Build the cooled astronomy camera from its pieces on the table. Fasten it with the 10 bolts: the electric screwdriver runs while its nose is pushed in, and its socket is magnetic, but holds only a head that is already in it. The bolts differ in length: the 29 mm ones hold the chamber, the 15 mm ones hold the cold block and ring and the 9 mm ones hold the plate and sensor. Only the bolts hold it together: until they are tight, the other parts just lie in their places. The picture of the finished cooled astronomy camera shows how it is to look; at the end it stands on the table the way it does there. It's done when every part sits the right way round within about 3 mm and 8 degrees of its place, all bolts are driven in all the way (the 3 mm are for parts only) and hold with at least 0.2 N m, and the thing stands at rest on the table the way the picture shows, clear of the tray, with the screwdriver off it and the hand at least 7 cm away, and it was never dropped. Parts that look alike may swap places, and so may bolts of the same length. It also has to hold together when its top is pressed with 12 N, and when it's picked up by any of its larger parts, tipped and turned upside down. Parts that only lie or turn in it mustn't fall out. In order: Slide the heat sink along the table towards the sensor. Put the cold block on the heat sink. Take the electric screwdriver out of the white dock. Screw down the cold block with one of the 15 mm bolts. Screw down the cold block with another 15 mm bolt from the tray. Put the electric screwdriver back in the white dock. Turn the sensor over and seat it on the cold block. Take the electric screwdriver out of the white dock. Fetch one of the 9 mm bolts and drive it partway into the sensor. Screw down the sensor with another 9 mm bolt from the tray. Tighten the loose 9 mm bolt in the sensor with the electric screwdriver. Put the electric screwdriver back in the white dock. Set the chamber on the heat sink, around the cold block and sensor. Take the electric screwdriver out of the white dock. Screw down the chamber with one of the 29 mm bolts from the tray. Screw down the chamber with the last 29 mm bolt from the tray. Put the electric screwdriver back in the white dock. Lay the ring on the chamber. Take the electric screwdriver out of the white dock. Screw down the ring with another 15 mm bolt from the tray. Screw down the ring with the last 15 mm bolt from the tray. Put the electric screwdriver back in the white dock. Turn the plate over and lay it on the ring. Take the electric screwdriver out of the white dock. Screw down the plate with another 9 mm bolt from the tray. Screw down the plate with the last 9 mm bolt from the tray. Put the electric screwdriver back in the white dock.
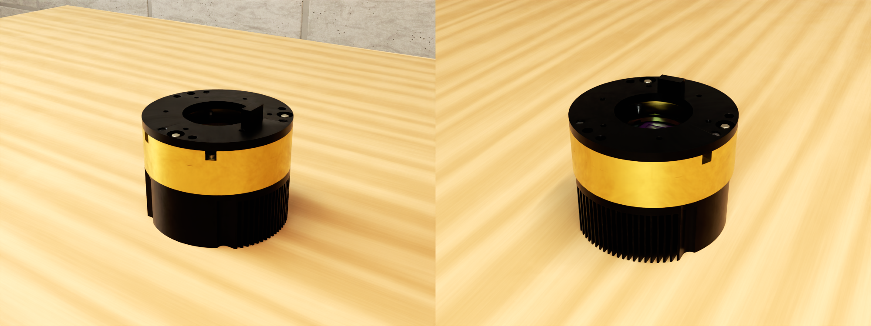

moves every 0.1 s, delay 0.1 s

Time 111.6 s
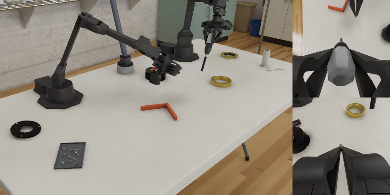C527 R540650610551568554569505428002 L577616628475586455443524579033

L435475507486520498500
L438476509487519499500
L444476511487517499500
L455476511489513500500
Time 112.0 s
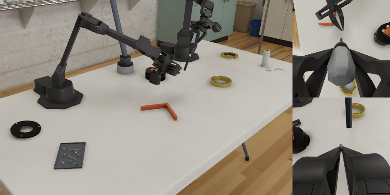C527 R540650610551568554569505428002 L559617629467583455462532587033

L467476511490509500500
L480475509
hold
L495474505493501501500
